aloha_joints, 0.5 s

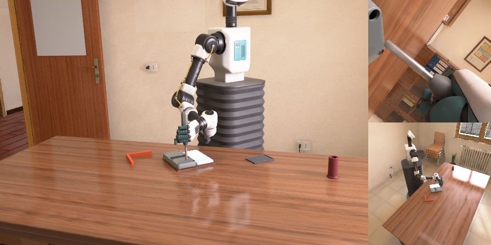R joints -8 28 84 -54 -74 8, 309 -592 152, -43 -90 -11, 90 -41 -15, 0, tips 35 64 103, 20 38 68, 6 37 68, -9 33 64, -22 31 61. Torso joints 405. Base. Camera 1779 -1394 653, -83 49 -25, 52 85 -4
[-0.141, 0.491, 1.474, -0.949, -1.289, 0.144, 0.00, 0.035, 0.064, 0.103, 0.020, 0.038, 0.068, 0.006, 0.037, 0.068, -0.009, 0.033, 0.064, -0.022, 0.031, 0.061, 0.405, 0.000, 0.000, 0.000]

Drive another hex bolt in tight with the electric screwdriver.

[-0.133, 0.508, 1.460, -0.924, -1.297, 0.147, 0.00, 0.034, 0.065, 0.102, 0.020, 0.046, 0.060, 0.005, 0.046, 0.058, -0.011, 0.043, 0.052, -0.021, 0.040, 0.048, 0.405, 0.000, 0.000, 0.000]
